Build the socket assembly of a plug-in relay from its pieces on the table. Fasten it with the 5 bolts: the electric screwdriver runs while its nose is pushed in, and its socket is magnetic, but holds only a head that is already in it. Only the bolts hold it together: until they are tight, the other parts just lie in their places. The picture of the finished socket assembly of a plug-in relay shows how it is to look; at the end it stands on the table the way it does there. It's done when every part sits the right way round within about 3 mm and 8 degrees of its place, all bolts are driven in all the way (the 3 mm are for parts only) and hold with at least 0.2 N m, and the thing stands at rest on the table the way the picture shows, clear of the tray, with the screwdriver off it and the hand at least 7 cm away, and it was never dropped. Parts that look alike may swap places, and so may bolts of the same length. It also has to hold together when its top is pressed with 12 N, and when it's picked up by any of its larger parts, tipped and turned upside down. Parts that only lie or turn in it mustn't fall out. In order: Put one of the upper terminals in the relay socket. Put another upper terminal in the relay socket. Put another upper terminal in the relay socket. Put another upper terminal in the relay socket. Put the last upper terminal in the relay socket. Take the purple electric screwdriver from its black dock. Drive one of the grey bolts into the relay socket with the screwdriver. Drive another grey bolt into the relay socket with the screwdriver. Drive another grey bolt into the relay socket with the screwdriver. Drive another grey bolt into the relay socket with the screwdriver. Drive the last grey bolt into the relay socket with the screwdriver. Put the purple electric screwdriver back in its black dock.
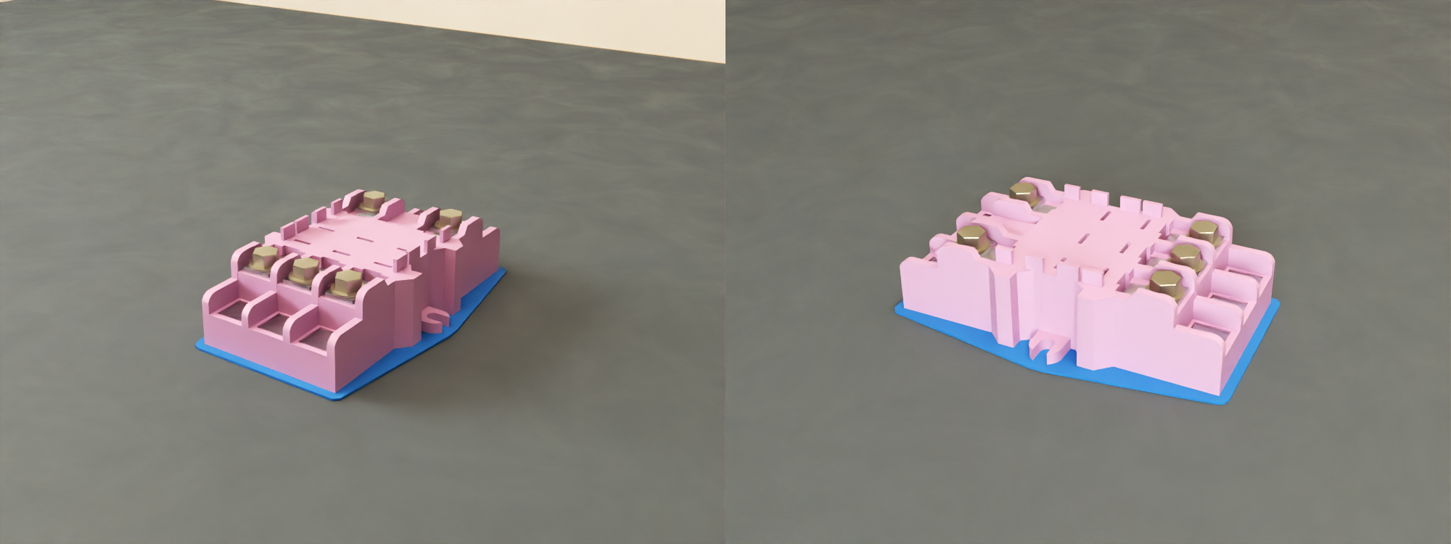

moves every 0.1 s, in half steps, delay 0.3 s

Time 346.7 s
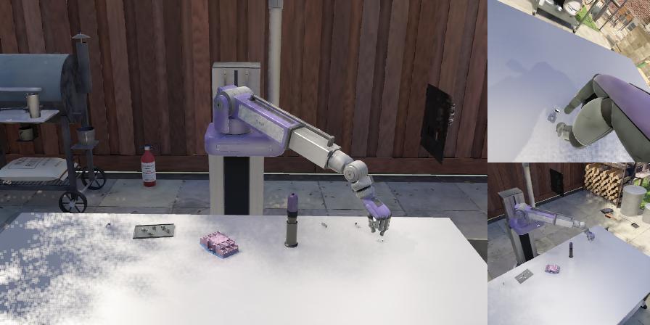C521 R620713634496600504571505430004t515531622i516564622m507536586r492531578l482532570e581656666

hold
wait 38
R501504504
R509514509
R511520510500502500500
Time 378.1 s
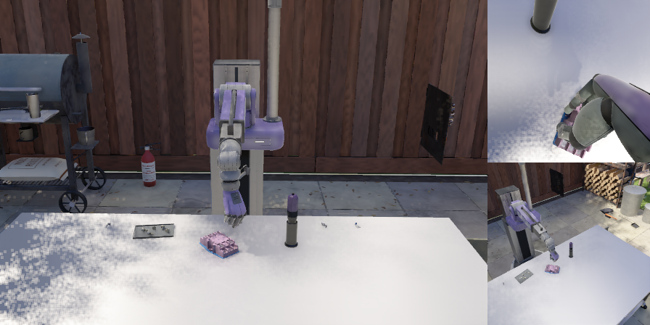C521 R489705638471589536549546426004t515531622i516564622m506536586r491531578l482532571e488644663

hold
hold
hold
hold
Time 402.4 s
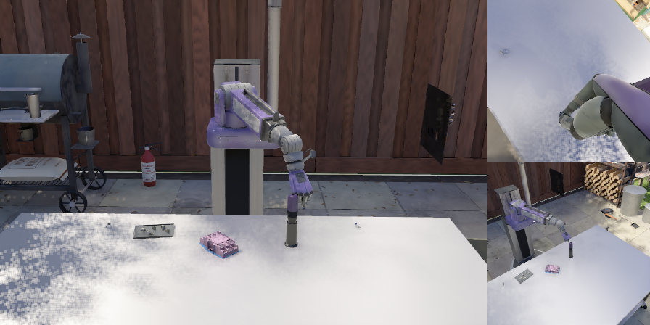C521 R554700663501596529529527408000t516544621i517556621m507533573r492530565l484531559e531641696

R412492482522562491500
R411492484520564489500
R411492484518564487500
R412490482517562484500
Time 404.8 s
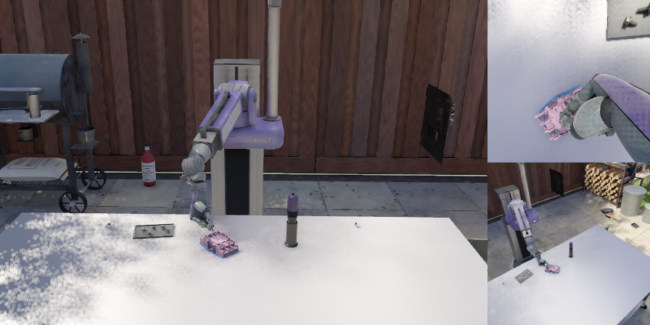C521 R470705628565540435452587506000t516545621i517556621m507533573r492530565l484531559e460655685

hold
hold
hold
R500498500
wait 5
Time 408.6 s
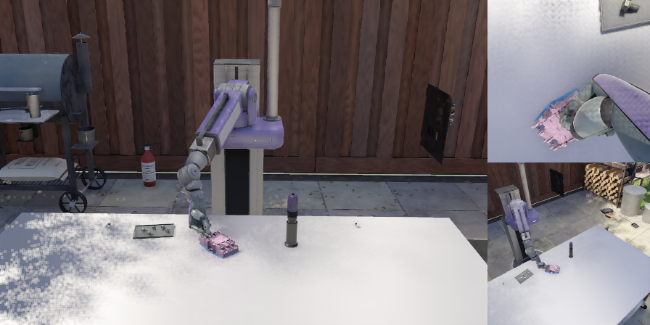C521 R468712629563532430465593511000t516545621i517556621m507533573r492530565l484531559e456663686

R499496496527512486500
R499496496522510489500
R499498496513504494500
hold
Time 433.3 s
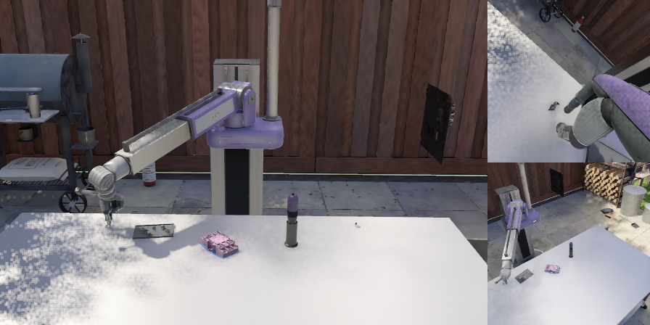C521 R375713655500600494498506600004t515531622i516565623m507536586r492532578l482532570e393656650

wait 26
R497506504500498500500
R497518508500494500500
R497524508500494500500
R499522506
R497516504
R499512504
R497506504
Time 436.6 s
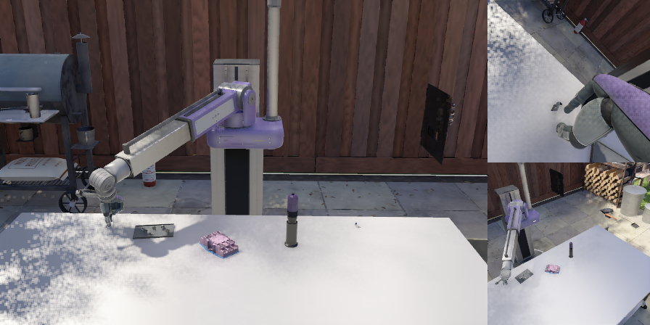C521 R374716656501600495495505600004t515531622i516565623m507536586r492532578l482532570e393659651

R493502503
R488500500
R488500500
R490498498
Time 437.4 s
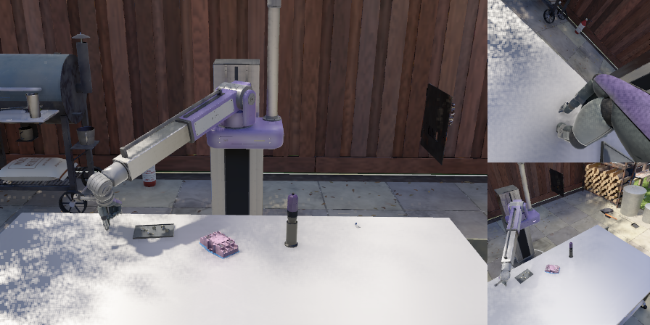C521 R371719656501600495495505600004t515531622i516565623m507536586r492532578l482532570e391662651

R491484503
R495482503
R499482504
R503484509
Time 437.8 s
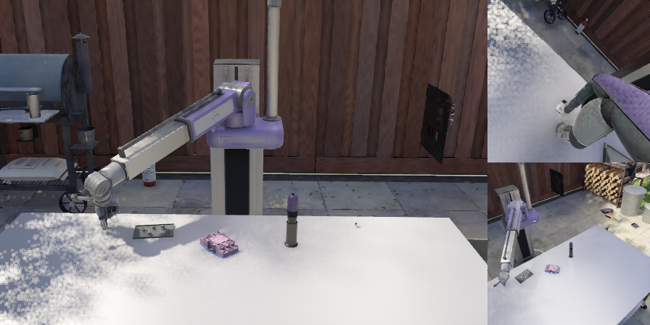C521 R369718656501600495495505600004t515531622i516565623m507536586r492532578l482532570e389662651

R506484515
R507486517
R508488515
R504494511
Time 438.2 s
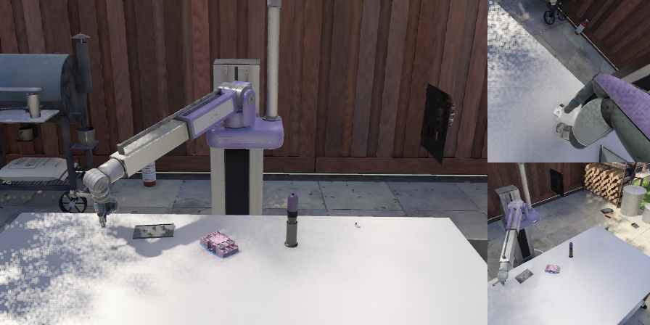C521 R368715656501600495495505600004t515531622i516565623m507536586r492532578l482532570e388659651

R503496507
hold
hold
hold
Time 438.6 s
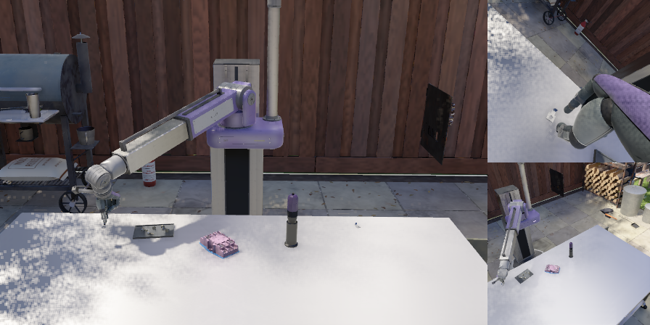C521 R370713659501600494495506600004t515531622i516565623m507536586r492532578l482532570e389657654

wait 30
R496502499500498500500
R486512498500496500500
R480520497500494500500
R486516498
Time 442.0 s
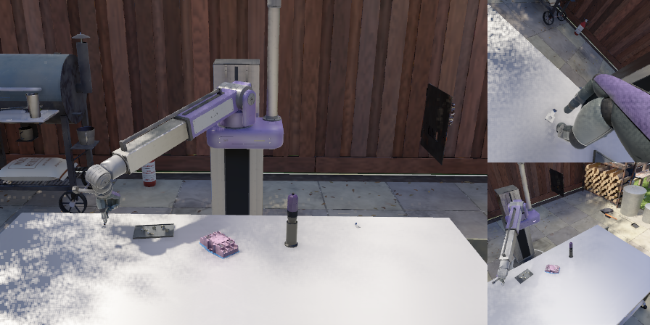C521 R370713659501600495495505600004t515531622i516565623m507536586r492532578l482532570e389657654

R496508501
R499506504
R499506504
R500506502
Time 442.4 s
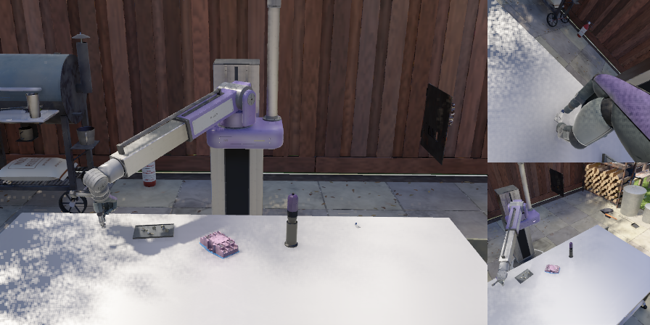C521 R367717659501600495492505600004t515531622i516565623m507536586r492532578l482532570e387660654

R502506502
R501506506
R501504508
R500504510i499499500
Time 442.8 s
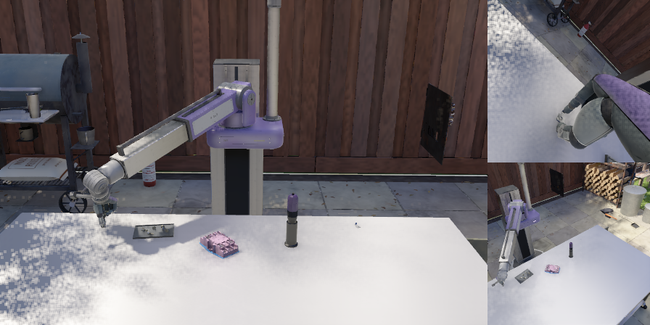C521 R367718659501600495492505600004t515531622i516565623m507536586r492532578l482532570e387661654

R500504510
R498504510
R499504508
R501502508
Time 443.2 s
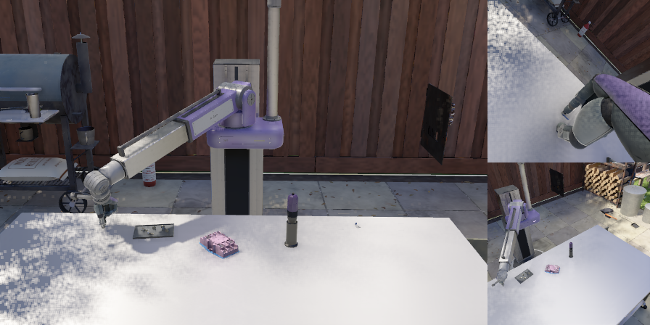C521 R367719661501600495492505600004t515531622i515564623m507536586r492532578l482532570e387662655

R501498508
R501494508
R501490506
R501490504
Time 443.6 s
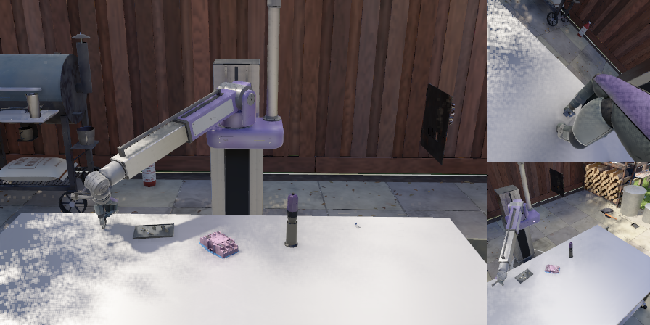C521 R367720662501600495492505600004t515531622i515564622m507536586r492532578l482532570e387663656

R502490502t500503500i500498500
Rt500503499
R500496502t501507498i501493499m500499497r500499497l501499498
R497498504t501508497i501492498m500498496r500499496l501499496
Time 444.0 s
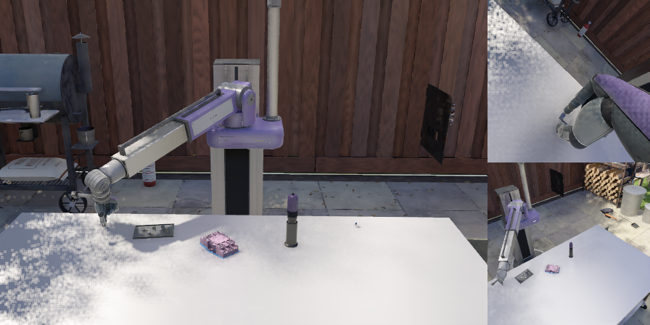C521 R367719663501600495492505600004t515531622i515564622m507536586r492532578l482532570e387662657

Rt501506499i501494499m500498496r500499496
R499498504t500505499i501496499m500498496r500499496l501499496
R501498504t500502500m500498496r500499496l501499496
R501498506t500504499i501497499m500499496r500499496
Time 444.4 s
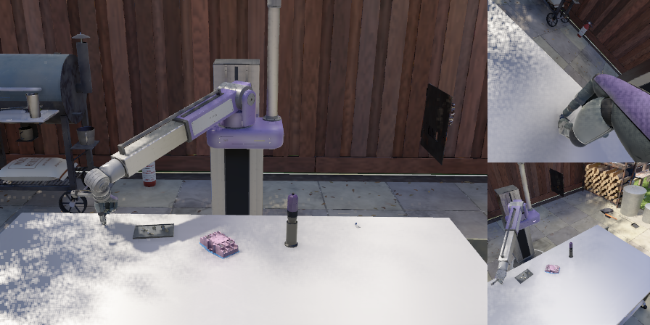C521 R366718663501600495492505600000t516538620i517556621m507535583r492531575l482532567e387661658

Rt500505499i500496499m500499496r500499496l501500497
R499498504i500497499m500499496r500499496l501500497
R501498504m500499496r500499496
Rt500506499i501495499m500499496r500500496l501500498
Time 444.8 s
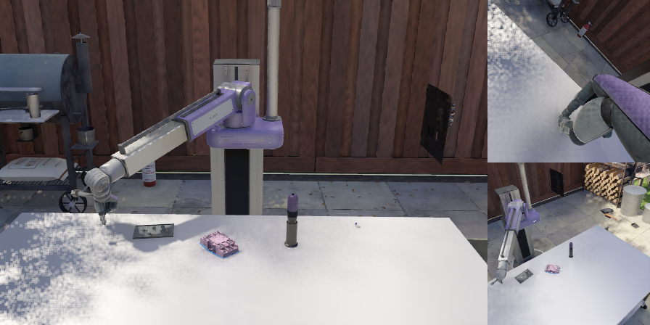C521 R366718664501600495492505600000t516540620i517554620m507533580r492530571l483530563e387661658

Ri501495498
Rt501507498i501495498m500500497
Rt501508497i501495498r499500497
Rt501508498
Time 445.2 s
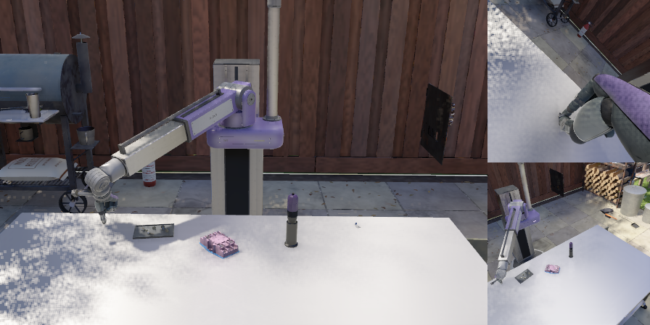C521 R366718664501600495492505600000t516541621i517554620m506533575r492529567l483530559e387661659

hold
Rt501507498
Rr500501498l500501501
R500490500
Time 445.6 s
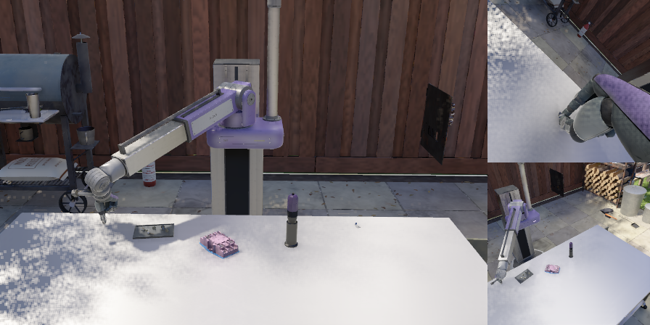C521 R366718664501600495492505600000t516542621i517554620m506533573r492529566l483530559e387661659

R502480502t501507497
R502472502
R502468502
R500474500
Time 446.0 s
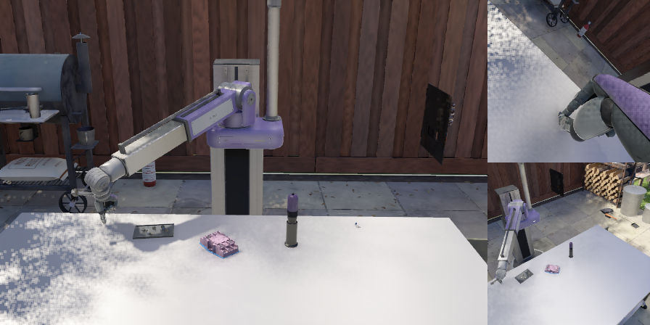C521 R366717664501600495492505600000t516542622i518554620m506533573r492529565l483531559e387661659

hold
hold
hold
Ri500495499
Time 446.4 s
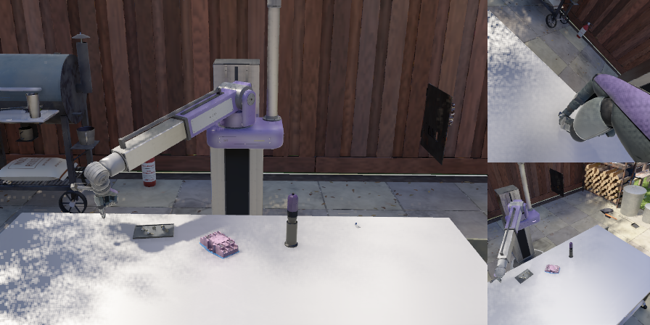C521 R366712664501600495492505600000t516542621i517554620m506533573r492530565l483531559e387656659

hold
Rt502507497
Ri501494498
hold
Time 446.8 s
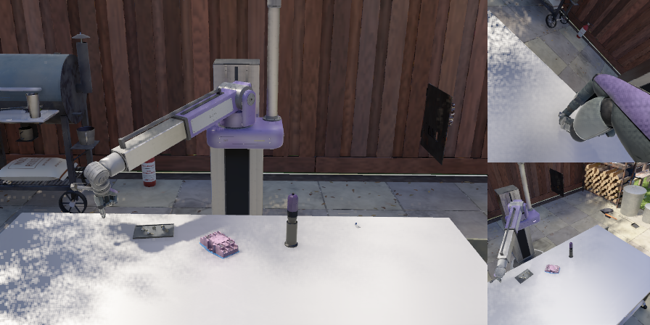C521 R366712664501600495492505600000t516543621i517555621m506533573r492530565l483531559e387656659

Rt501507497
hold
hold
hold
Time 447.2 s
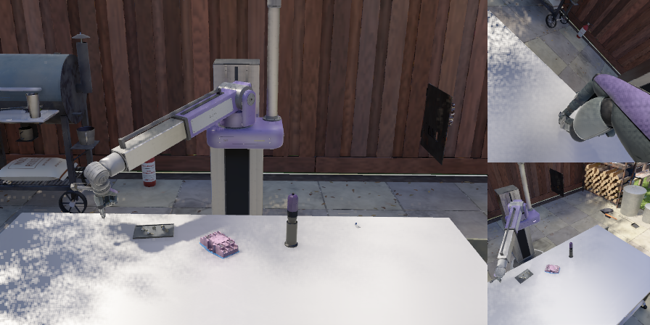C521 R366712664501600495492505600000t517543621i517555621m506533573r492530565l483531559e387656659

Rt500507497
hold
hold
hold
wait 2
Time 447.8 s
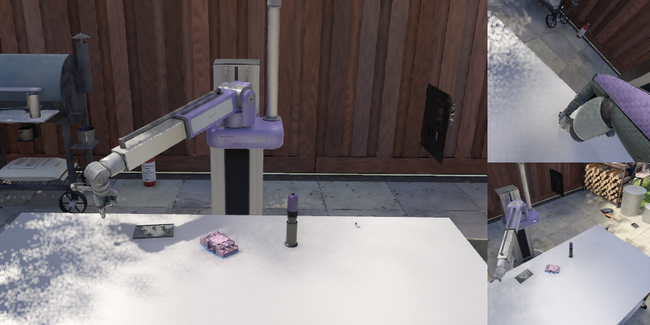C521 R366712664501600495492505600000t516543621i517555621m506533573r492530565l483531559e387656659

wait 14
R506498499498498502500
R521496495493494503500
R542494490488488502500
R569494485479482503500
R588492480473476504500
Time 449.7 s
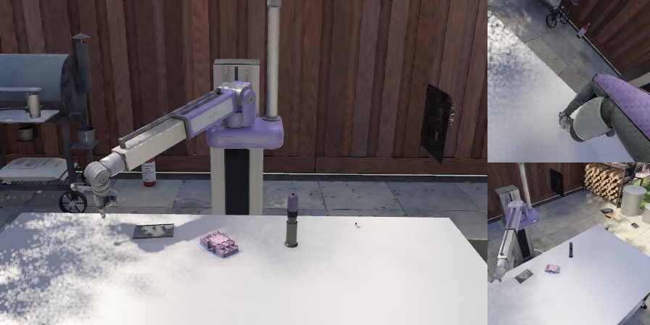C521 R367712664501600494491506599000t516543621i517555621m506533573r492530565l483531559e388656659

R603492476467472503500
R606492472465470503500
R606494470464470500500
R604494468464470496500
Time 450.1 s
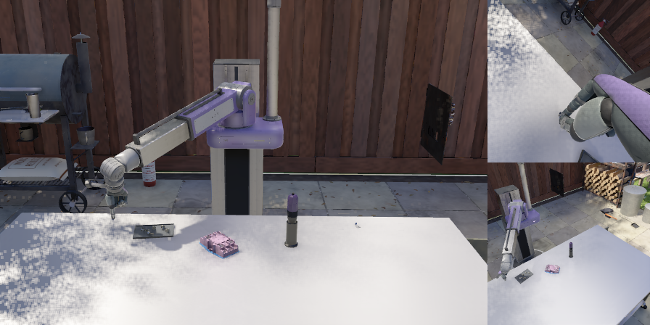C521 R379712661500598482479518596000t516543621i517555621m506533573r492530565l483531559e403653664

R604494468464470494500
R602494468464470494500
R602492468465470492500
R602490468465470488500
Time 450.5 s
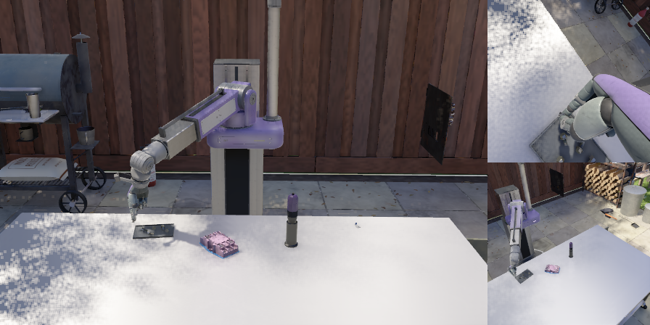C521 R400710654505591459461539583000t516543621i517555621m506533573r492530565l483531559e424650674

R602490468466470486500
R600494467466470486500
R602498468466470484500
R602500470468470483500
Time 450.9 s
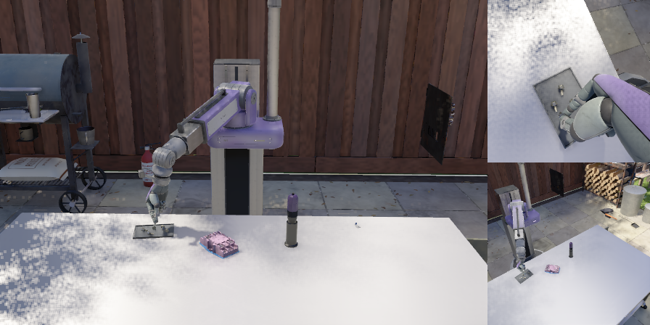C521 R422709646520579441448559562000t516543621i517555621m506533573r492530565l483531559e440649683

R603500466469468481500
R599498465471468479500
R596496467471470477500
R588496469475472478500
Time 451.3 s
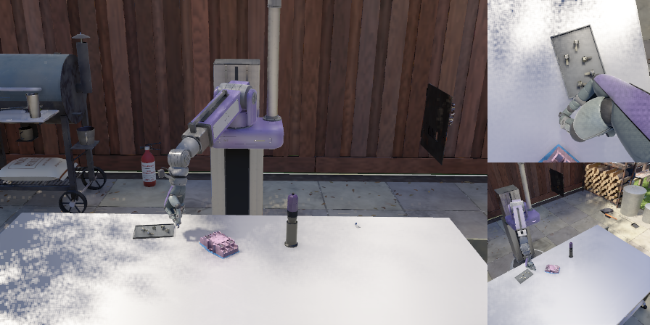C521 R443708639540561432444575535000t516543621i517555621m506533573r492530565l483531559e451651689

R571500475480478483500
R551506482486484486500
R528508490491490493500
R511510496
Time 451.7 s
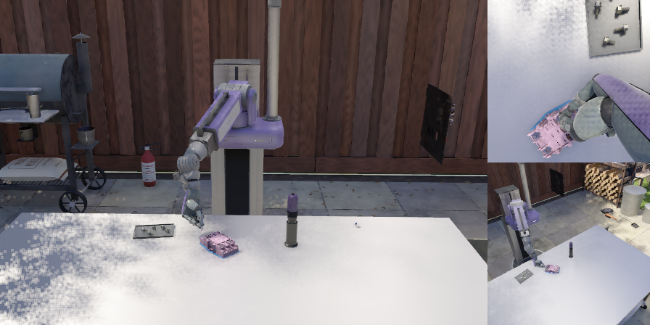C521 R464706632560541432451587509000t516543621i517555621m506533573r492530565l483531559e457656689

hold
R500502500500500498500
hold
hold
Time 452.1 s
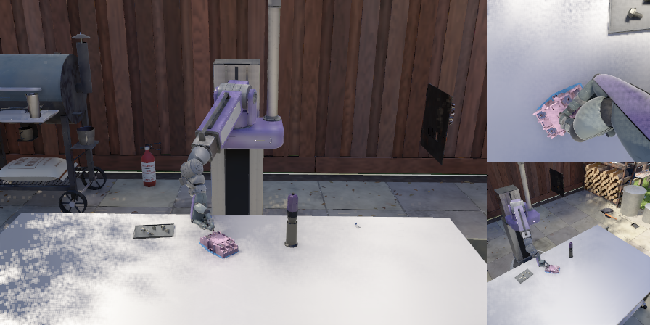C521 R471708630568533435456590500000t516543621i517555621m506533573r492530565l483531559e459659688

hold
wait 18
R499502508
R500506514
R500508514502500498500
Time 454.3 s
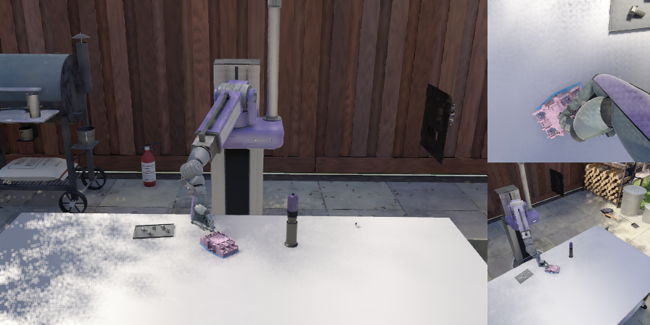C521 R471708630568533435456590500000t516543621i517555621m506533573r492530565l483531559e459660688

R500510512
R499510508
R499508504
R500508500496500497500
